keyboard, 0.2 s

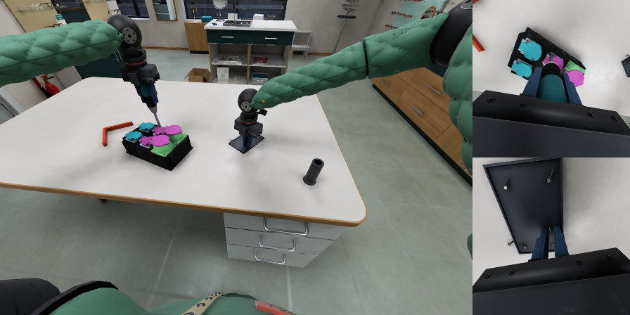R 50 518 586, 0 100 0, 81 0 -59, 11. L -329 320 620, -1 100 0, 99 1 -12, 36. Base. Camera 533, 0 72 70, 100 0 0

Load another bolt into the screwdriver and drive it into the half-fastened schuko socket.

R> x1 L> x6
